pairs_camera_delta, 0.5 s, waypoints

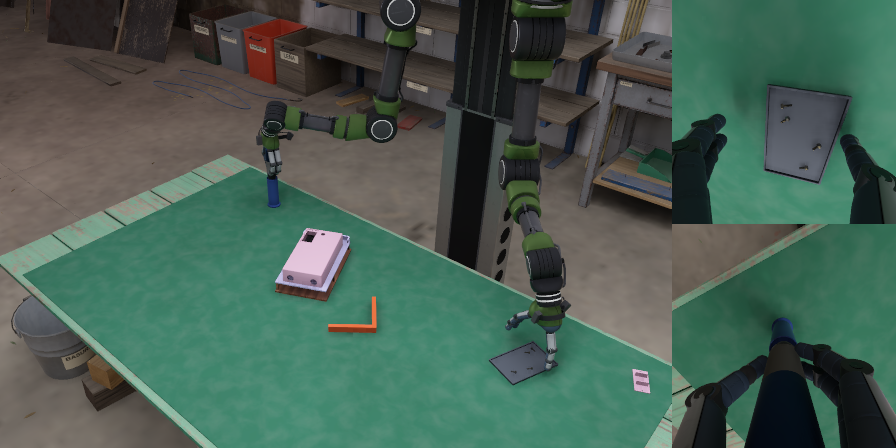R -226 -193 2275, 1 85 52, 46 46 -76, 26, tips 0 -24 144, 12 20 146, -12 20 146. L 502 311 1680, -17 76 62, 46 62 -64, 125, tips 0 72 146, 12 -71 147, -12 -71 147. Base. Camera 1231, -1 -84 -55

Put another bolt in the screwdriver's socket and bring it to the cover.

R: position x=-1 y=-1 z=+0 rotation rx=+0.1 ry=-0.1 rz=+0.2 grip=-15 thumb thumb_x=+0 thumb_y=+19 thumb_z=-7 index index_x=+0 index_y=-22 index_z=-9 middle middle_x=+0 middle_y=-17 middle_z=-6 | L: position x=-4 y=+8 z=+10 grip=-42 thumb thumb_x=+0 thumb_y=-21 thumb_z=+0 index index_x=+0 index_y=+22 index_z=+0 middle middle_x=+0 middle_y=+22 middle_z=+0 | base forward=+0 left=+0 turn_left=+0.0
